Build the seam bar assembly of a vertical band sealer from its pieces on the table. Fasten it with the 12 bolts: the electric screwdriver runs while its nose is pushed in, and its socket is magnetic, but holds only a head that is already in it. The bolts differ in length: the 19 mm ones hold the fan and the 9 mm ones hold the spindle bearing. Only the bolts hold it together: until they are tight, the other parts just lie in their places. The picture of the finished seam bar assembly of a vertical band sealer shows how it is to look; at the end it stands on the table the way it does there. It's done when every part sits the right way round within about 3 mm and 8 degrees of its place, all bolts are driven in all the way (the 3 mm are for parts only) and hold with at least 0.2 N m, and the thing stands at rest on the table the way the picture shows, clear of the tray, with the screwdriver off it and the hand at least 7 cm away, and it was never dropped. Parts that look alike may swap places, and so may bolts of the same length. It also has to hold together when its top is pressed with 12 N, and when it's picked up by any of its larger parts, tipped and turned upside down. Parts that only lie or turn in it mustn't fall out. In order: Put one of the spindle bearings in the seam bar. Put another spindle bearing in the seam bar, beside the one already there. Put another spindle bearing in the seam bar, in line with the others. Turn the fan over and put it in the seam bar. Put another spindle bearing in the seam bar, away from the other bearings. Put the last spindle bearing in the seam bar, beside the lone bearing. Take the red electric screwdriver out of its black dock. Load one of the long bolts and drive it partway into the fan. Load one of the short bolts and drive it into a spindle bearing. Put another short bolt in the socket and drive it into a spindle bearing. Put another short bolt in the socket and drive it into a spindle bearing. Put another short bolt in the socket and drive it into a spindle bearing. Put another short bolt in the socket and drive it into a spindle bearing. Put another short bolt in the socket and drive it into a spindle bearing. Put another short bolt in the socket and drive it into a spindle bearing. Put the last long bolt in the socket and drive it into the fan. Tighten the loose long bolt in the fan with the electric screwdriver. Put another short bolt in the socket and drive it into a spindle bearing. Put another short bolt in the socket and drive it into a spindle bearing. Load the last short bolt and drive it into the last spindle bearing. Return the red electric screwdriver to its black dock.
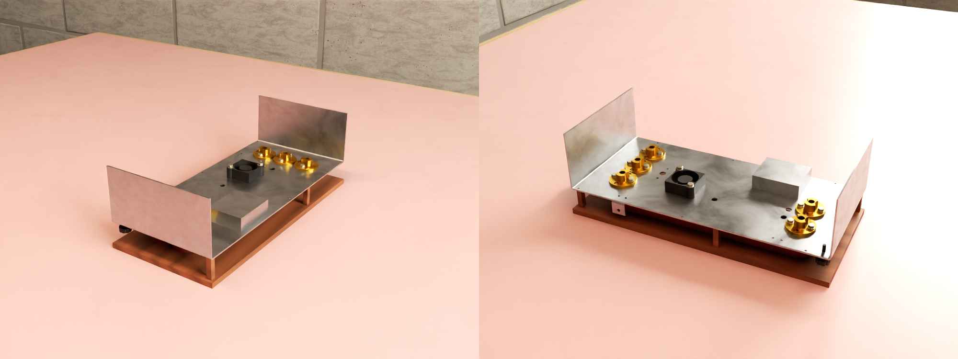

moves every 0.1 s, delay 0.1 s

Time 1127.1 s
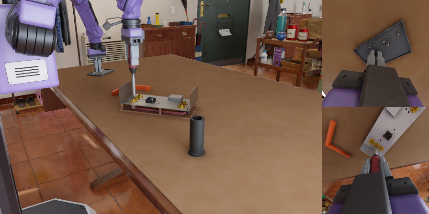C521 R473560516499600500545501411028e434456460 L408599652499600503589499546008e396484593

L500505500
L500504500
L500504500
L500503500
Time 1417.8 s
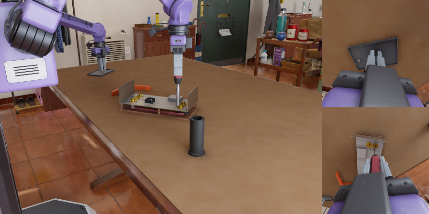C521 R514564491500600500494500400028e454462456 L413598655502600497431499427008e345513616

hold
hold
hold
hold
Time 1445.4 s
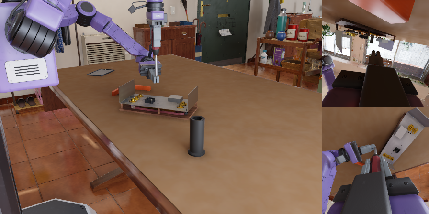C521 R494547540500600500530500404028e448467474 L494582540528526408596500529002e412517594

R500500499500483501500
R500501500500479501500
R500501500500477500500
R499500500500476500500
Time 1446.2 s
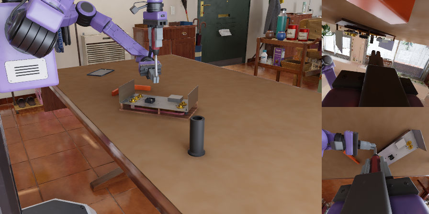C521 R495547540500600500569500428028e452468471 L494582540528527408596500529002e412517594

R500500499500476500500
R500500499500476500500
R499500499499476500500
R499500499499476500500e511505494
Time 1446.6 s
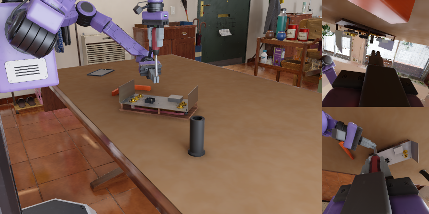C521 R495547540500600501586501450028e455469469 L494582540528527408596500529002e412517594

R500499500499476500500
R500499500499476500500
R500500500500476500500
R500500499500476500500
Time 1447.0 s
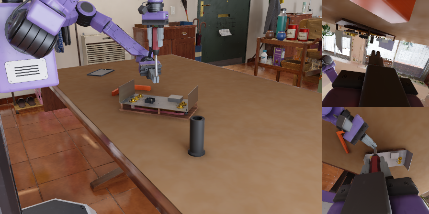C521 R495547540500600500597500475028e459470467 L494582540528526408596500529002e412517594

R500500499500476500500
R500499499499476500500
R500499500499476500500
R500499500499477500500
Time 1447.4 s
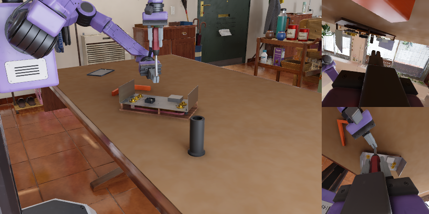C521 R495548540500600500600500502028e461472465 L494582540528526408596500529001e412517594

R500499500500478500500
R499499500500482500500
R499499500500488500500
hold
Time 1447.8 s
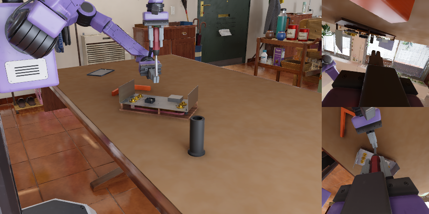C521 R495548540500600500597500526028e463473464 L494582540528526408596500529002e412517594

hold
hold
hold
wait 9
L500500500500500500514
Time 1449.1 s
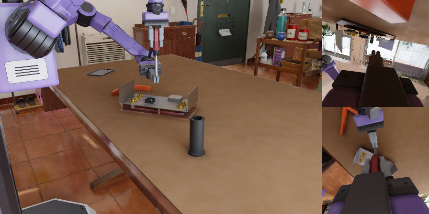C521 R495548540500600500596500529028e463473464 L494582540528526408596500529002e412517594

L500500500500500500508
hold
R500500499
hold
hold
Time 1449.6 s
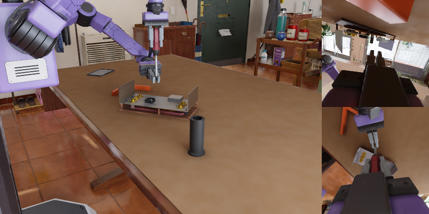C521 R495548540499600500596500529028e463473464 L494582540528526408596500529009e412517594

R500499500
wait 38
L499500501
L498500503
R500497500 L497500507
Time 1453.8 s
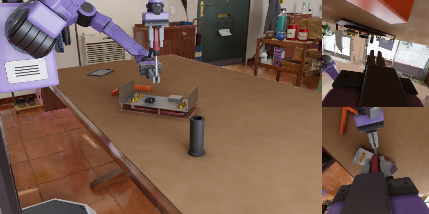C521 R495548540499600500596500529028e463473464 L494582540528526408596500529009e412517594

R500496500 L496500512500500500508
R503493501500502500500 L493500518502501500500
R507492502500505500500 L488500525503503501500
R517493504500511500500 L482501532506505501500
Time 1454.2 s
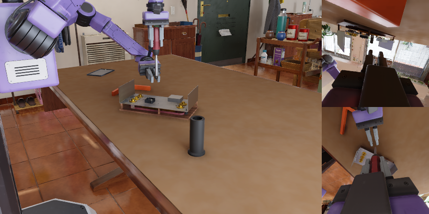C521 R495547540500600500596500528028e463473465 L492582545528527408596500529017e410517596

R527495507500518500500 L476502538508508502500
R541499509500527500500 L470503544512511502500
R551503510500533499500 L466505550515513503500
R557507508500538499500 L463506553517515503500
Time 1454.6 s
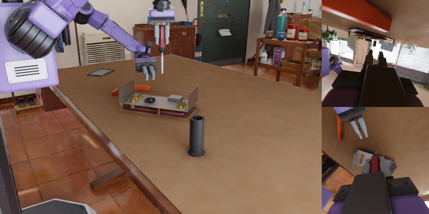C521 R505545542499600500600501506028e465479471 L485583557519536409598499520017e407513598

R559509502500540499500 L462506555517516502500
R556509491500541499500 L461506556518516502500
R551509479500541499500 L461505558518516501500
R542507466500541499500 L460505559518516500500
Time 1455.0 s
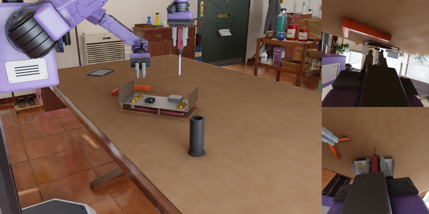C521 R524548542499600500593501462028e470492478 L472585575503554416600499503017e404509600

R531505456500541499500 L459505560518516499500
R517504448500541499500 L459505559518516499500
R504505444500541500500e499458458 L459505559518516498500
R492507441500541500500 L459505558518516497500
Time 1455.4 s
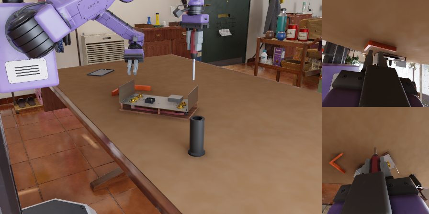C521 R533551528500600500566500425028e472486469 L460587594491569429599499486017e400505602

R483509440500541500500 L459505559518516496500
R478510442500540501500 L460504559518516495500
R475509445500538501500 L461503559517517495500
R477511452500532501500 L463503559517516494500
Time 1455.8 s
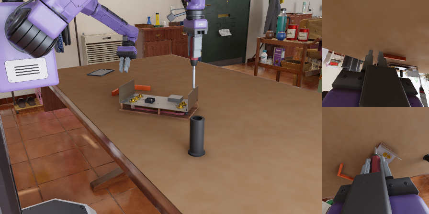C521 R529554509500600501525501403028e466471456 L447589613484583446595499469017e394500604

R481512461499526501500 L463503559517516493500
R487513474499517501500 L463504560517516492500
R492511485499510500500 L464504560516516492500
R496509493500505500500 L465504561516516491500
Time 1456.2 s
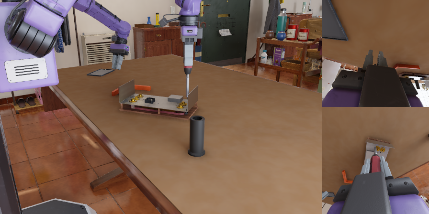C521 R523558497499600501497501400028e462466452 L434590632483592465588498453017e387496606

R499505497 L466504561515516491500e469497511
R500503498 L466503560515516490500
L466502559514516489500
L470502555513515489500
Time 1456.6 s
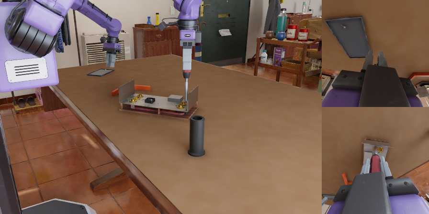C521 R522561496499600501494501400028e462466452 L423591652488598483578499438017e377495610

R499499500 L473503549512513490500
L479505538510510492500
L484506527507507494500
L490506516504505496500
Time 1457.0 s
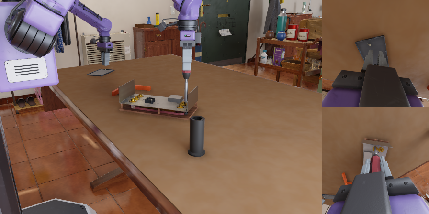C521 R522561496500600501494501400028e462466452 L415592667498600496569499427017e368497613

L494505508
hold
hold
hold
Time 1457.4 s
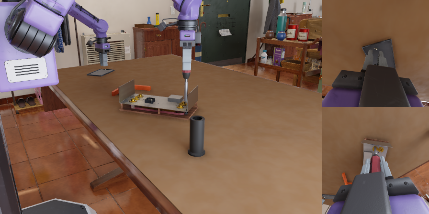C521 R522561496500600501494501400028e462466452 L413594670500600499566499425017e367498613

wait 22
R500500499
R500501499
R500502499
R500502499
R500501498
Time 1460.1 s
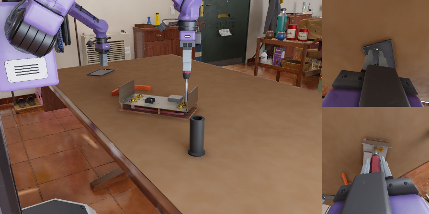C521 R522561496500600501494501400028e462466452 L413594670500600499566499425017e367498613

R500501498
R501501499
R501500500
R501500501
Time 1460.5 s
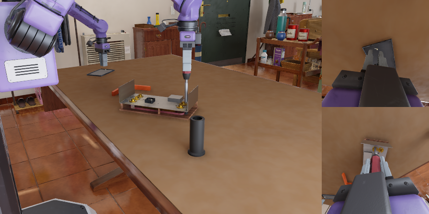C521 R522561495499600501494501400028e463467452 L413594670500600499566499425017e367498613

hold
R499500501
R498500501
R498499500
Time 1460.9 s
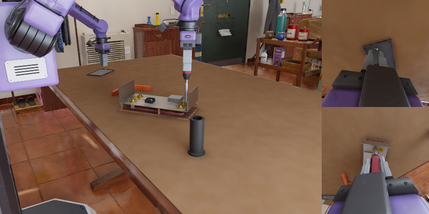C521 R522561496499600500494500400028e462467452 L413594670500600499566499425017e367498613

R498499499
R499499498
R500499497
R501500498
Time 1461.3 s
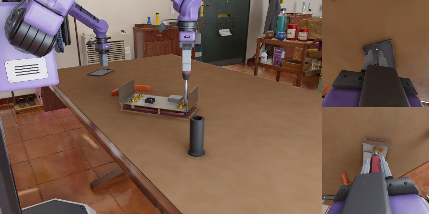C521 R522561496500600501494501400028e462466452 L413594670500600499566499425017e367498613

R502500499
R503501500
R502500501
R500500501
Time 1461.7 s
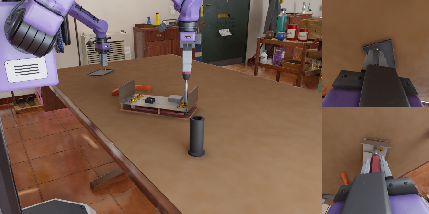C521 R522562495499600501494501400028e463467452 L413594670500600499566499425017e367498613

hold
hold
hold
hold
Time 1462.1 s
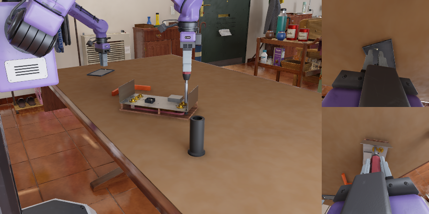C521 R522562496499600501494500400028e463467452 L413594670500600499566499425017e367498613

hold
hold
Re488498519
hold
hold
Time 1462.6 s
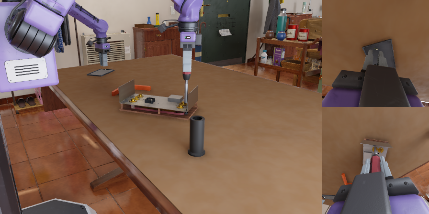C521 R522562495499600501494501400028e461466456 L413594670500600499566499425017e367498613

R499498500499500499500
hold
hold
R501499500
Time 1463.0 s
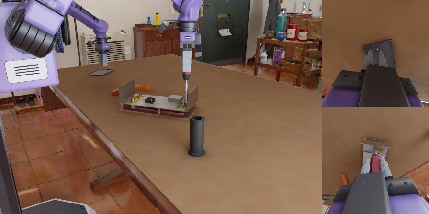C521 R522562496500600500494500400028e459466457 L413594670500600499566499425017e367498613

hold
R501500501
R500501501
hold
